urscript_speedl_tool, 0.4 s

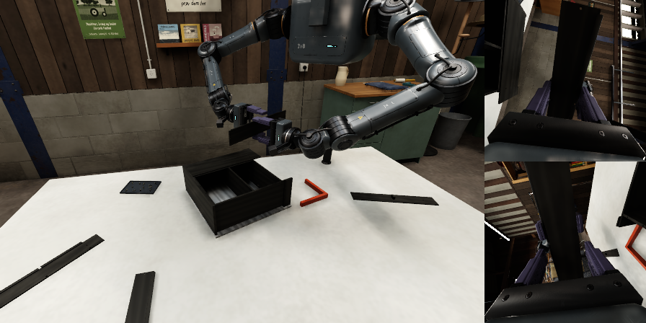R 65 274 819, 72 7 -69, -5 100 5, 72. L 47 275 772, -73 0 68, 0 -100 0, 53. Base. Camera 581, -1 46 89, 100 2 0

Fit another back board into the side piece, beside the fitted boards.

speedl(in_tool([-0.001, 0.001, 0.000, 0.00, 0.00, 0.00]), a=5) # right
rq_move(140) # right
speedl(in_tool([0.000, 0.000, 0.000, 0.00, 0.00, 0.00]), a=5) # left
rq_move(70) # left
set_base([0.000, 0.000, 0.000])
